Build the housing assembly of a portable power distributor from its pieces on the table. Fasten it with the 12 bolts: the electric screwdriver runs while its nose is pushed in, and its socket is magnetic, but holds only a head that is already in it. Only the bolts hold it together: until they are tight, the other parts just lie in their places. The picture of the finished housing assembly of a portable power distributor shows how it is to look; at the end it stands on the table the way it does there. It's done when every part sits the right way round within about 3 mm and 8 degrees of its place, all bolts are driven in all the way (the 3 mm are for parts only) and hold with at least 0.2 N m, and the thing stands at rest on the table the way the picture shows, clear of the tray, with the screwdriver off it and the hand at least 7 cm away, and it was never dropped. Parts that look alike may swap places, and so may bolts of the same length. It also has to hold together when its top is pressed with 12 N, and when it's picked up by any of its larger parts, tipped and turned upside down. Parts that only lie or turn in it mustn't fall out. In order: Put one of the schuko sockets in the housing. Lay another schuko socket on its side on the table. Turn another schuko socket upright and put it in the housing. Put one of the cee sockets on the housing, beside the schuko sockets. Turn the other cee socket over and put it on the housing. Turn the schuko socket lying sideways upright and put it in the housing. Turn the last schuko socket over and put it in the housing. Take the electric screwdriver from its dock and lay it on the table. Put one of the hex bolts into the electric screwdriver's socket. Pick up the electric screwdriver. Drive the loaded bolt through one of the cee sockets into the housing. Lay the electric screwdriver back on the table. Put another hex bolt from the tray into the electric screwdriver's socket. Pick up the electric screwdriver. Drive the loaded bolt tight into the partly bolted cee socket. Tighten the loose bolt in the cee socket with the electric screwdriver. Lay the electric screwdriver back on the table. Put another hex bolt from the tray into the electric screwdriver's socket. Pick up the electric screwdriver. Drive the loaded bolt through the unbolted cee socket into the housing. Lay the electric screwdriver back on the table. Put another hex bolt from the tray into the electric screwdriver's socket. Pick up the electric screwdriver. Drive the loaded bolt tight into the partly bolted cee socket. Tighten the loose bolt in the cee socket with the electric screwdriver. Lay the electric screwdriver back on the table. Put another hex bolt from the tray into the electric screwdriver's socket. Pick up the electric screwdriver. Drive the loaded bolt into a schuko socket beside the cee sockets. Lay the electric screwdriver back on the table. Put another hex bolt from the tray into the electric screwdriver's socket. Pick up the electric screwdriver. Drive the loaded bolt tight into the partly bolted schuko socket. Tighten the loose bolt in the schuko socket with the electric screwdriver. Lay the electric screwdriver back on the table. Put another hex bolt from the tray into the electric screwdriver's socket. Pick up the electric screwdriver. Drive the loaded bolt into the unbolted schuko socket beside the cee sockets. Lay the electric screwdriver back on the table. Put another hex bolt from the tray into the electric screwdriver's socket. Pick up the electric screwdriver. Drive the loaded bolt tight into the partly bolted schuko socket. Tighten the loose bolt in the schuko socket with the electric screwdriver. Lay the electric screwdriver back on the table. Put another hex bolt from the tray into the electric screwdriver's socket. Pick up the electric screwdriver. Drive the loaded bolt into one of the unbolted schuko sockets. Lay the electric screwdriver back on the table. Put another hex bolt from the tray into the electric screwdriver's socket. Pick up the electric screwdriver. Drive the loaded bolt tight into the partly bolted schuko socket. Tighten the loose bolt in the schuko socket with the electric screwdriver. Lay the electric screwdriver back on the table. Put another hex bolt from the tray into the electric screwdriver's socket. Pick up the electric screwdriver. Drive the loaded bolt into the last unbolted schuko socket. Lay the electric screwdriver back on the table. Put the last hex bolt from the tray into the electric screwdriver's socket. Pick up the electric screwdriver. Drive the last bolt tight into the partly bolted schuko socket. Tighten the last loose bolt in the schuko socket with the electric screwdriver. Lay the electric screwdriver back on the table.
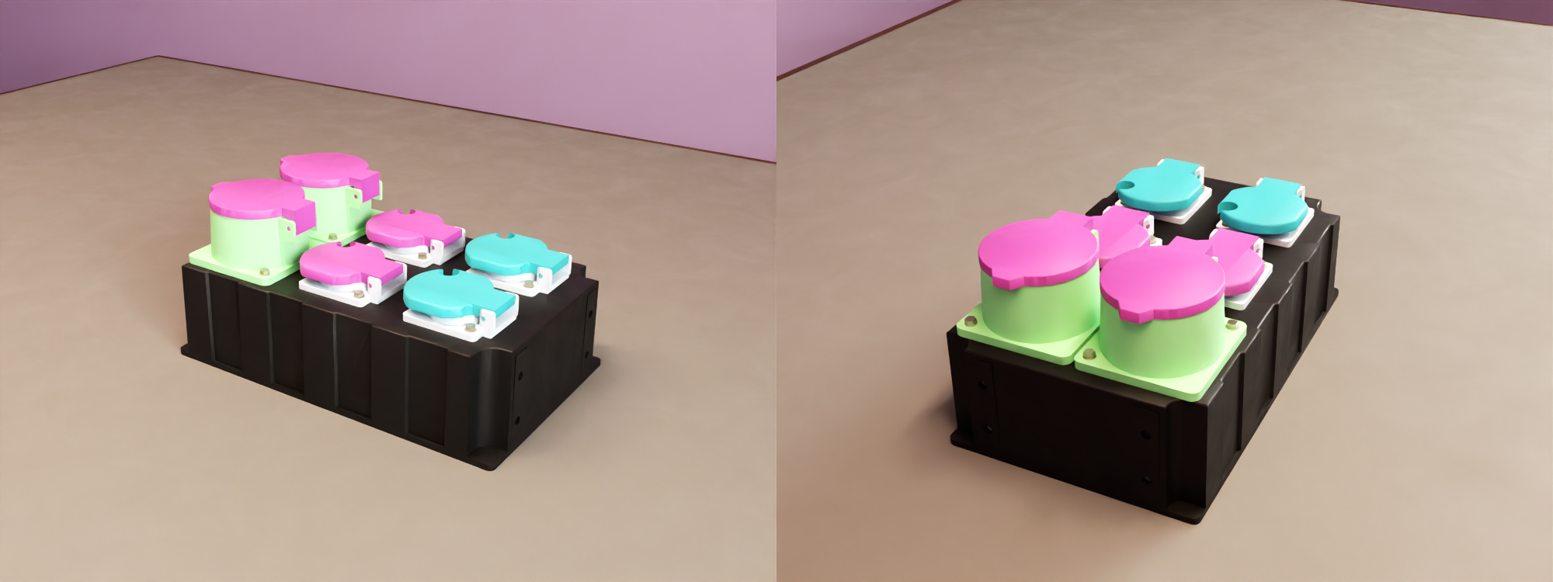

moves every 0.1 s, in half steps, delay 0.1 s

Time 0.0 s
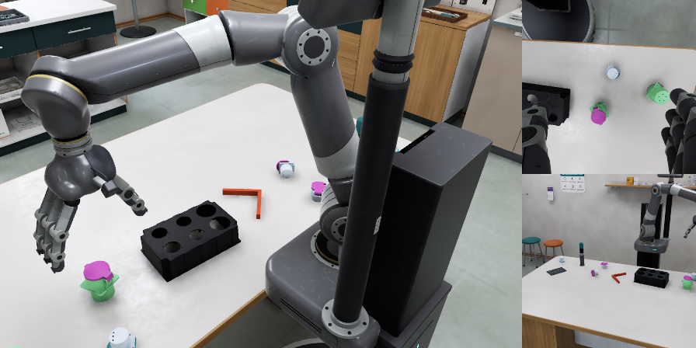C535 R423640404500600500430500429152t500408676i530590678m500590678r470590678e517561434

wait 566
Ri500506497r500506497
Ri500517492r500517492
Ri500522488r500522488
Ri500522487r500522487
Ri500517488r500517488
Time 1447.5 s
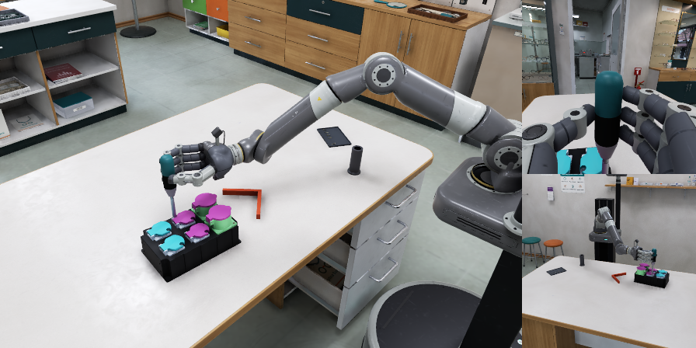C535 R440671494414500450450500586030t500471675i530524678m500524678r470524678e580613530

hold
hold
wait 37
Ri500486495
R502500501
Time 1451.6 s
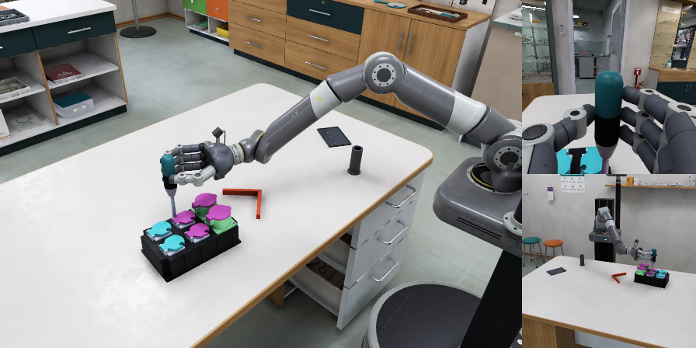C535 R440671494414500450450499586030t500471675i530524678m500524678r470524678e580613530

R502496501
R500494500
R500492500i500487495
hold
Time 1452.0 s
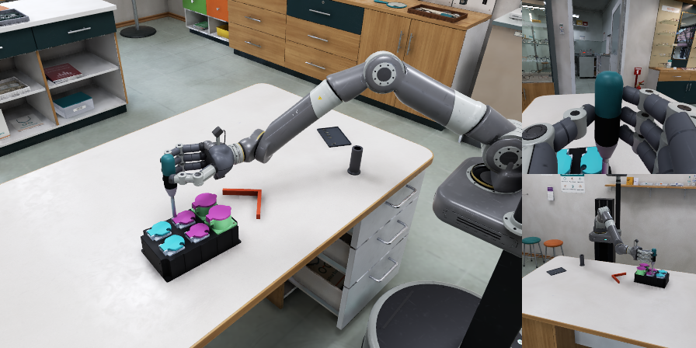C535 R441670494414500450450500586030t500471675i530524678m500524678r470524678e581612530

hold
hold
hold
hold
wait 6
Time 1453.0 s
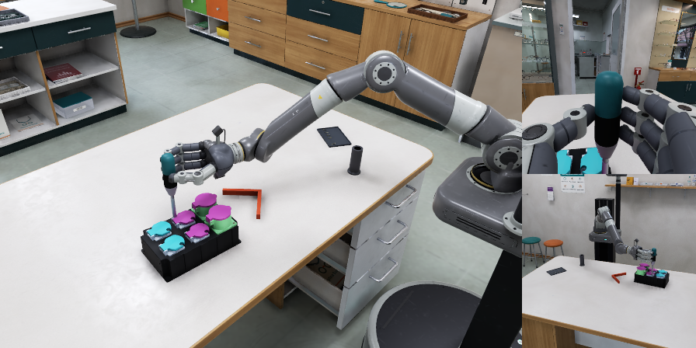C535 R441670494414500450450500586030t500471675i530524678m500524678r470524678e581612530

hold
hold
hold
hold
hold
hold
Ri500487496
hold
hold
hold
hold
hold
hold
hold
hold
hold
hold
hold
hold
hold
hold
Rr500486495
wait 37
R501498498
R501500498
hold
R502502501
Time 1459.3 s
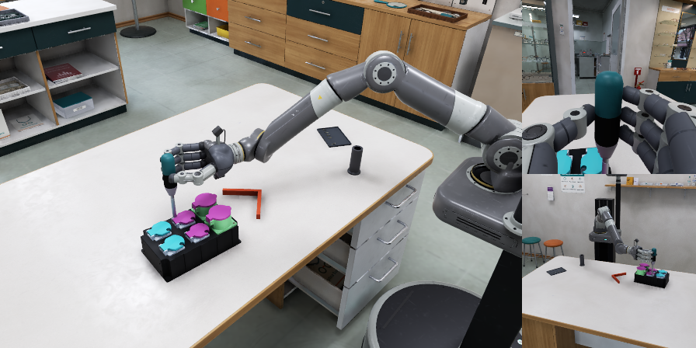C535 R441670494414500450450500586030t500471675i530524678m500524678r470524678e581612530

R499500502
R494498500
R497498497
R504498495
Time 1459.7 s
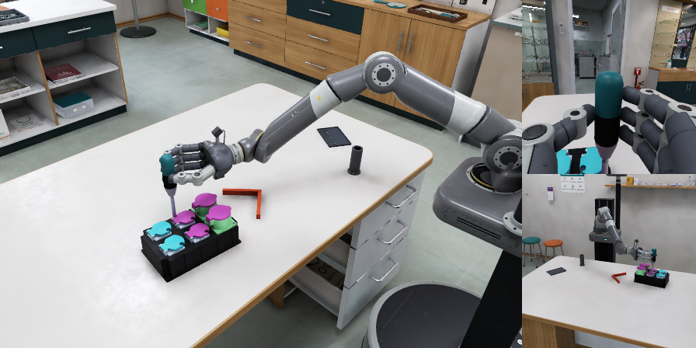C535 R440670494414500450450500586030t500471675i530524678m500524678r470524678e580613530

R507498498
R505498504
R499498504
R493500502
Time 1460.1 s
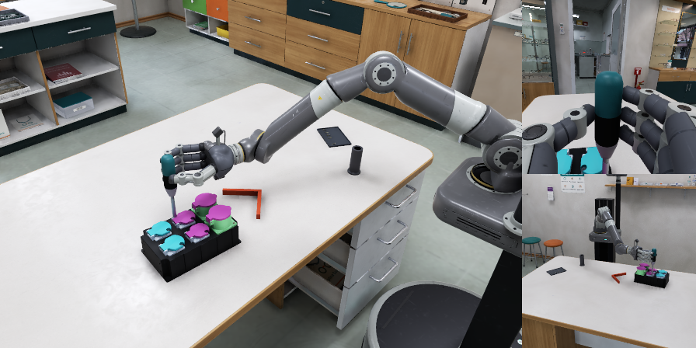C535 R441670494414500450450499586030t500471675i530524678m500524678r470524678e580612530

R497500497
R505500494
R507500498
R503502505
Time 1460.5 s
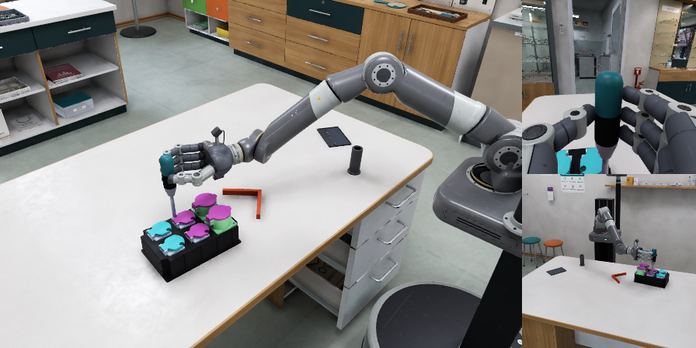C535 R440670494414500450450500586030t500471675i530524678m500524678r470524678e580612530

R498502506
R493502502
R495502496
R504500493
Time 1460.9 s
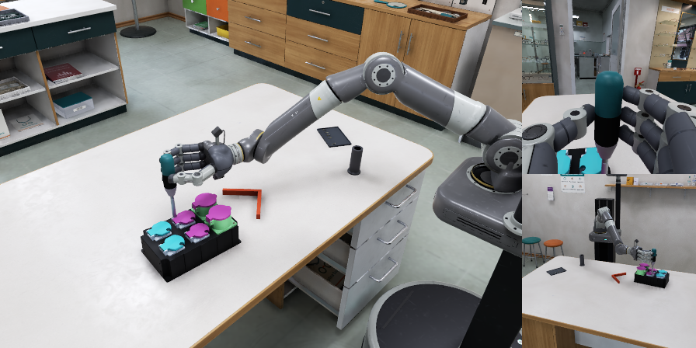C535 R440670494414500450450500586030t500471675i530524678m500524678r470524677e580613530

R505500497
R502502501r500486496
hold
R500502503
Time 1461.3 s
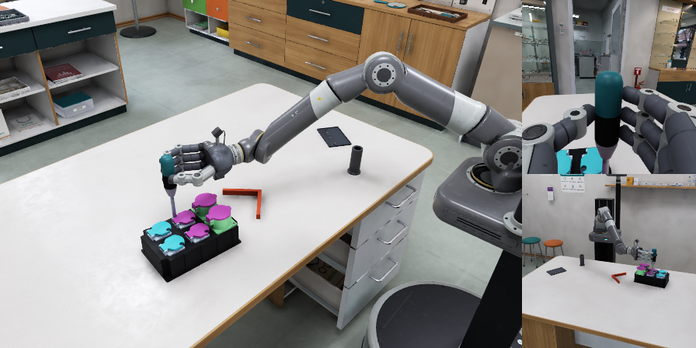C535 R440670494414500450450499586030t500471675i530524678m500524678r470524678e580613530

Rm500486495
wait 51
Rr500487496
hold
hold
hold
hold
hold
hold
hold
hold
hold
hold
hold
hold
hold
hold
hold
hold
hold
hold
hold
hold
hold
hold
R500500500
R500498500
R500496500
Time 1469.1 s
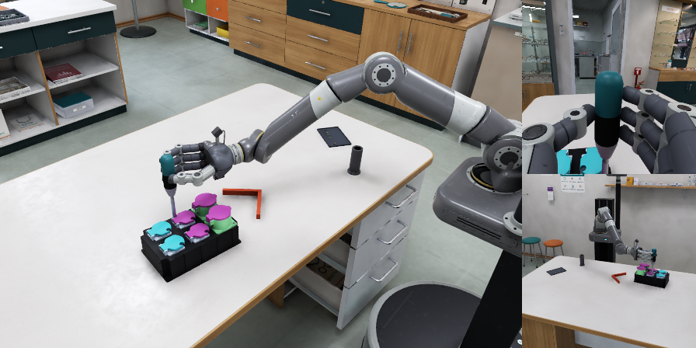C535 R440670494414500450450500586030t500471675i530524678m500524678r470524678e580613530

R502492501
hold
R500492500
hold
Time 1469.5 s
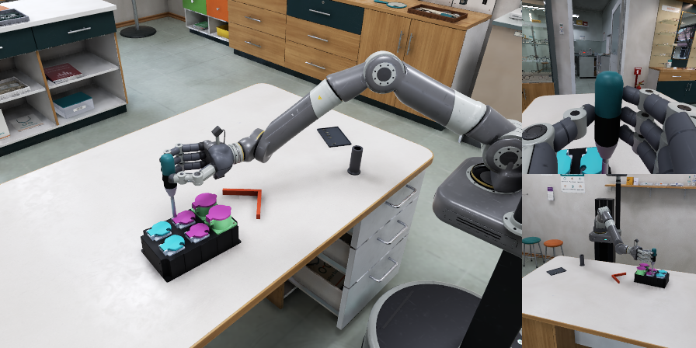C535 R440670494414500450450500586030t500471675i530524678m500524678r470524678e580612530

hold
R503496500
hold
hold
hold
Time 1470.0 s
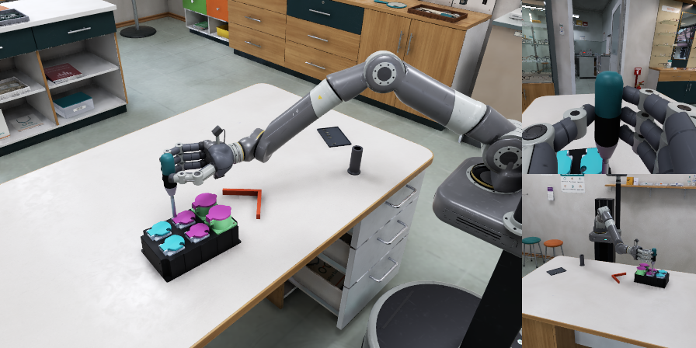C535 R440670494414500450450500586030t500471675i530524678m500524678r470524678e581612530

hold
hold
hold
hold
hold
hold
hold
hold
hold
hold
hold
hold
hold
hold
Ri500486495
hold
hold
hold
Rm500487496
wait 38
R500496497
hold
hold
hold
hold
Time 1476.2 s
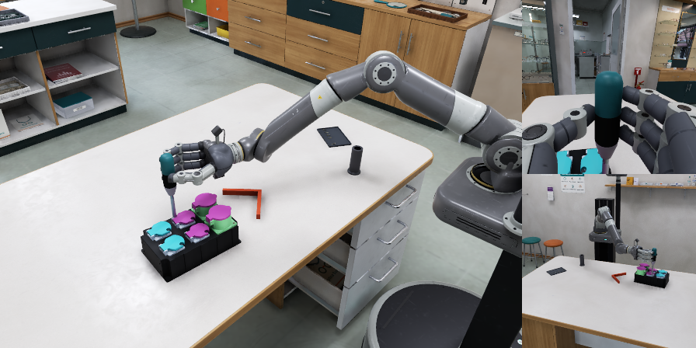C535 R440669494414500450450500586030t500471675i530524678m500524678r470524678e581612529

hold
hold
hold
hold
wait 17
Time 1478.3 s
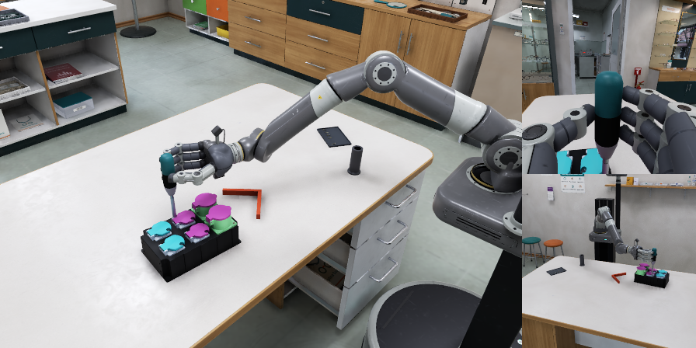C535 R440669494414500450450500586030t500471675i530524678m500524678r470524678e581612529

hold
hold
hold
hold
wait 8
